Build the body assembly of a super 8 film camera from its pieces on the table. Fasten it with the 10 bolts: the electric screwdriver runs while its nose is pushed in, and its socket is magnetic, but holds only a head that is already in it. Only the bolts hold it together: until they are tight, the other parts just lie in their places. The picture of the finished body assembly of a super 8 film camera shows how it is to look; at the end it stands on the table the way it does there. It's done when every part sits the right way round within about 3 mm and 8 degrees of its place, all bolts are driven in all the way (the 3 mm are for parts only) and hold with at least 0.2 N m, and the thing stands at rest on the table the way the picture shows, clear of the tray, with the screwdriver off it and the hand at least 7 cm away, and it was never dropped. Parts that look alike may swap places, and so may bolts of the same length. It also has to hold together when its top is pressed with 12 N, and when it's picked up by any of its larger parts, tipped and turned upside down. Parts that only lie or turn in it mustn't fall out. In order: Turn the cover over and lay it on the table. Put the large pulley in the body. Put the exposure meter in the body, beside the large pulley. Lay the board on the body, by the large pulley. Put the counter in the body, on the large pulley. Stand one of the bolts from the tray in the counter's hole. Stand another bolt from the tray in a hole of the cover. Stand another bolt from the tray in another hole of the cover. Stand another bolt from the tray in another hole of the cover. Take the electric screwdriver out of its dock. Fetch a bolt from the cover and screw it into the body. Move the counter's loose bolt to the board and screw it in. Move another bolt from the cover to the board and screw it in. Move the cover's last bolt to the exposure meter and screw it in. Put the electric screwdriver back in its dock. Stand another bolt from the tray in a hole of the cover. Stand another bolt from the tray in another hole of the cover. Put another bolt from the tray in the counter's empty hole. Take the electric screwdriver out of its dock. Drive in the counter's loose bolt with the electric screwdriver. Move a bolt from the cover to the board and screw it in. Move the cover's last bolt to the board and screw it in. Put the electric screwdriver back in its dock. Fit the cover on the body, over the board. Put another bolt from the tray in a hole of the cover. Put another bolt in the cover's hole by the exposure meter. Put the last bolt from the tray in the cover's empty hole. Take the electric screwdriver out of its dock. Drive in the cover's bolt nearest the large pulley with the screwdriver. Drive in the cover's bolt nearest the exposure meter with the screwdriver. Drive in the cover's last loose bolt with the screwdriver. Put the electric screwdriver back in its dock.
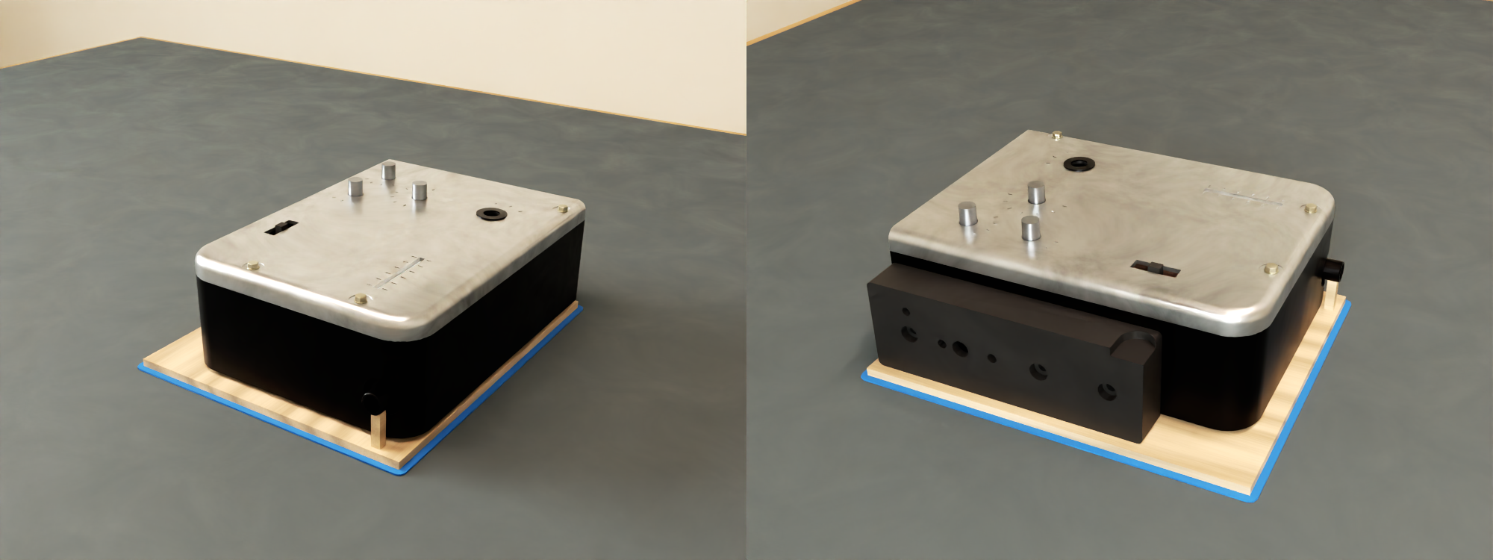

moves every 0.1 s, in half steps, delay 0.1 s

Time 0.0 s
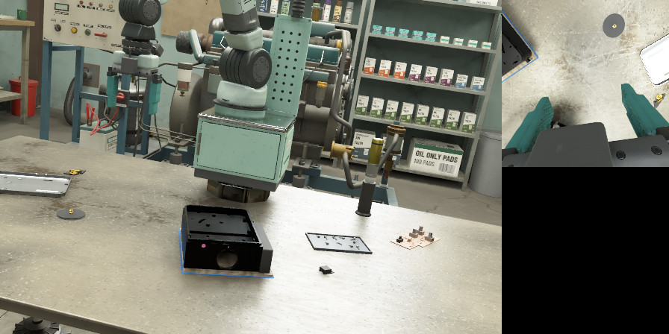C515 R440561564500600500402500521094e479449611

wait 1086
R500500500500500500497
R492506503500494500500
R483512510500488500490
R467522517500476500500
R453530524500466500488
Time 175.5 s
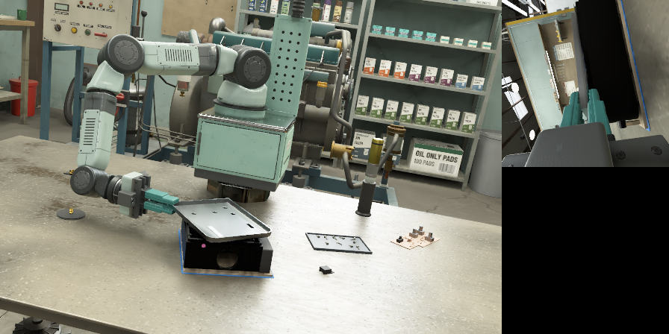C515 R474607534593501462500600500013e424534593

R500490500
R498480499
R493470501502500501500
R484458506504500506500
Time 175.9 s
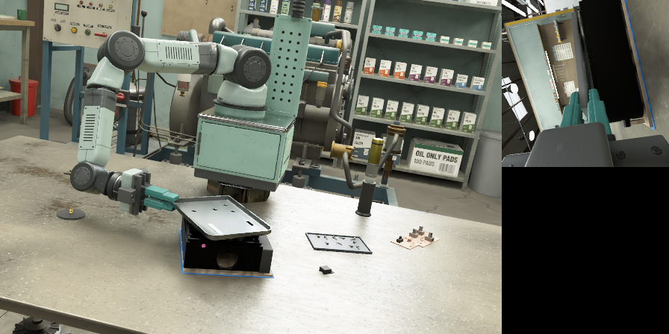C515 R473603535592504462497600503013e424530594

R474446511505500513500
R463438517509502521500
R452430521512504529500
R451428525513508531500
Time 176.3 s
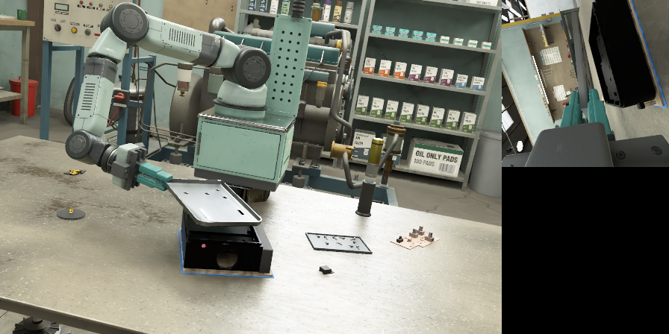C515 R466591538590521461481598509013e425507598

R452426526515508532500
R451424529518510534500e560368527
R449424533520514534500
R448428537520516534500
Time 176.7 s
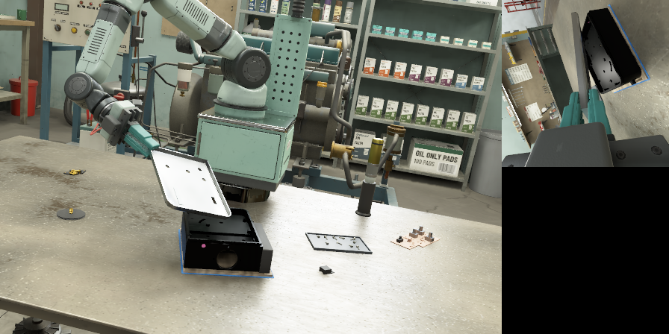C515 R454573545574553459455585528013e438478605

R449430539522518535500
R448430541525520539500
R449434544528522538500
R453440545530524536500
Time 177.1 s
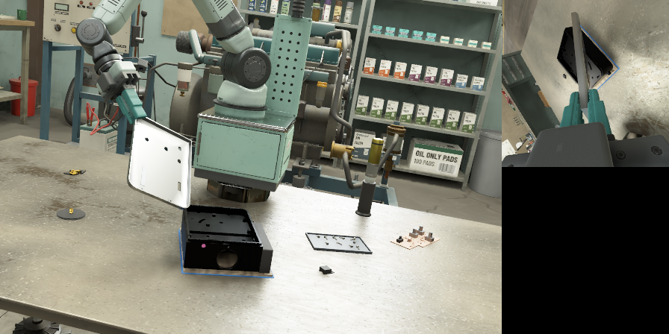C515 R443559555548579463439561551013e458458612

R454444548532524537500
R458450548535524536500
R460456548536526534500
R460466548538524533500
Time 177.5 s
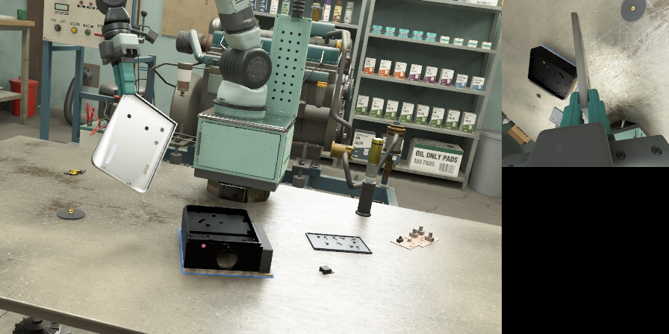C515 R434549565518596480439527574013e476448617

R462476549540522530500
R464486550542522530500
R468498552544520529500
R470510552545518527500
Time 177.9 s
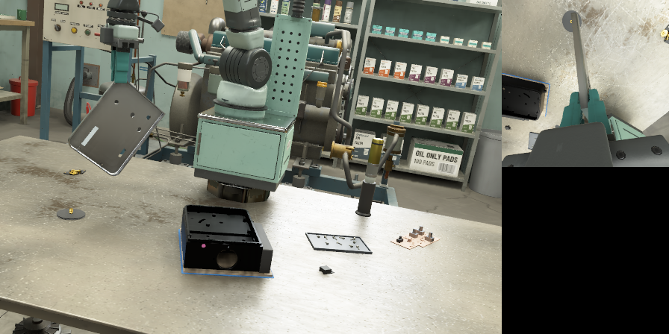C515 R427547575497600507448493585013e482446616

R468520556548516526500
R473530554546512524500
R478538547544508520500
R482546538534504516500
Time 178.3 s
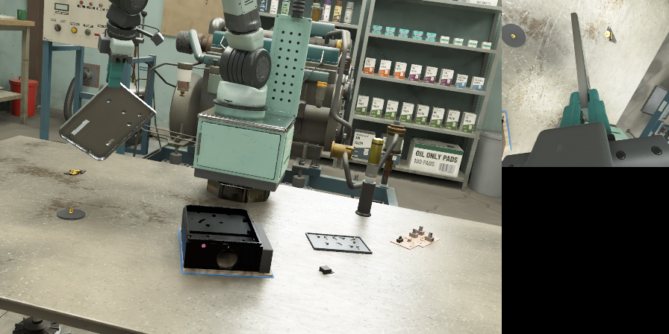C515 R421554587480588543462453580013e481450605

R487550525523502512500
R493554512515502506500
R498556506
R499552502
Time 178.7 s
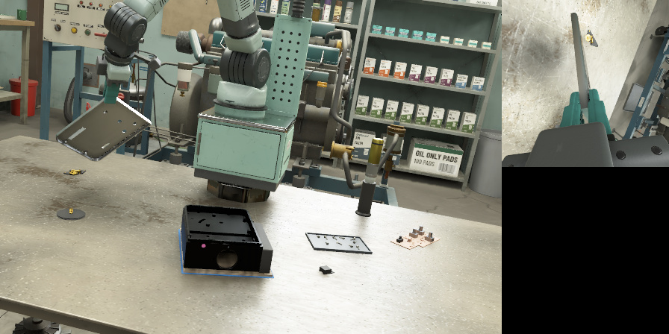C515 R419564590477584550465445576012e477456595

R500540500
R502526501
R502516501
hold
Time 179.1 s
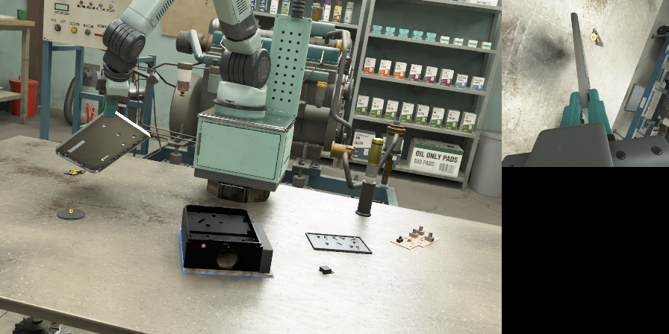C515 R420571590478584550465445576012e475459591

R500500500502500501500
hold
hold
R500498500502500501500
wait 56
R500502500504500502500
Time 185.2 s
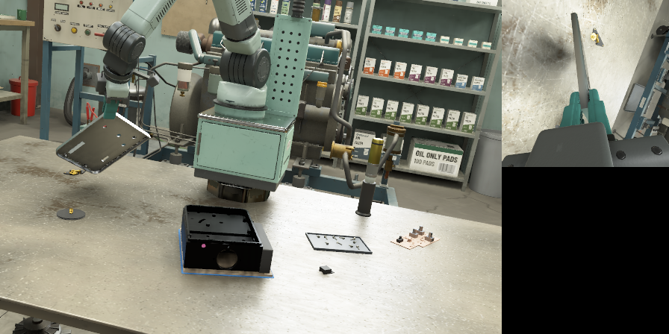C515 R420571590477583550465445576012e475460591

R500506500
R501512498504500502500
R502520496506500502500
R504528491510500502500
